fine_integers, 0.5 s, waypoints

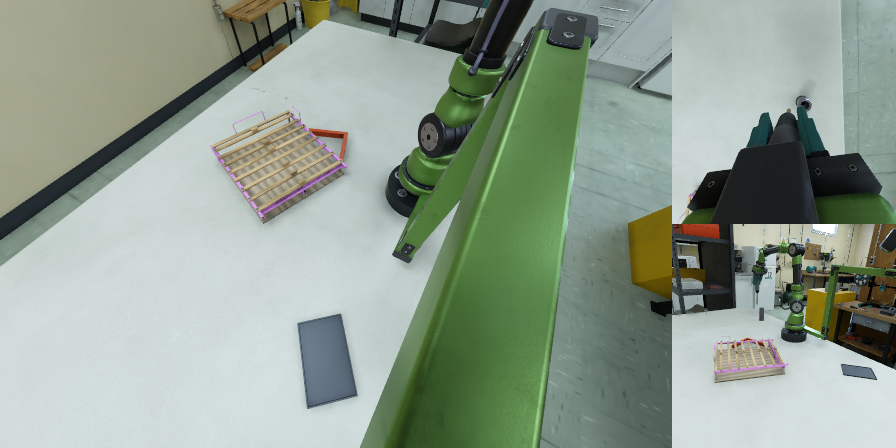R 28 -418 299, 3 -34 -94, -100 -6 -1, 35. Camera 12 444 528, 23 -41 -88, -87 -49 0
2819,-41758,29937,21030,-19810,3760,3517

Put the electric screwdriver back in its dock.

-1617,-41974,28850,19880,-20853,3602,105
